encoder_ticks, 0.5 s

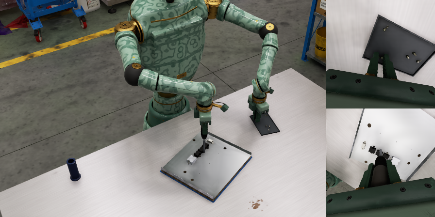R joints 96 25 -102 80 -116 92 -33, 546 -133 166, -1 2 -100, 86 -51 -2, 29. L joints 83 35 -110 83 -120 71 -63, 498 218 15, 0 0 -100, 99 -11 0, 12. Torso joints 328. Base. Camera 1606 -897 1380, -68 36 -64, 51 86 -5
3139,2335,893,2955,729,3097,1677,29,2988,2448,796,2994,688,2860,1332,12,328,0,0,2048

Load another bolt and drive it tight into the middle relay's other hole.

3135,2335,893,2955,727,3093,1679,0,2988,2447,796,2993,689,2860,1331,9,328,0,0,2048
